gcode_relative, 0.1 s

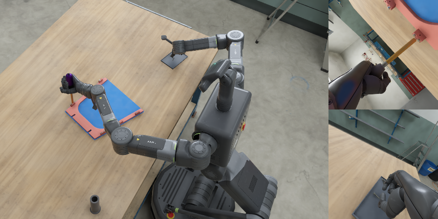R 465 -508 32, 24 -4 -97, -5 -100 3, 0, tips 17 36 107, 19 58 108, 6 43 74, -10 40 66, -21 39 60. L 822 136 164, 79 60 -10, -58 80 16, 0, tips 35 -62 104, 20 -35 71, 5 -34 71, -9 -30 67, -21 -29 65. Base. Camera 2 1030 1631, 17 -57 -80, -89 -43 12

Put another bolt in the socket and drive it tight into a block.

T2 G91 G1 X-0.2 Y0.9 Z0.1 A0.3 B-0.2 C0.6 S0.0
T2 M100 (little) 0.7 -1.0 -1.0
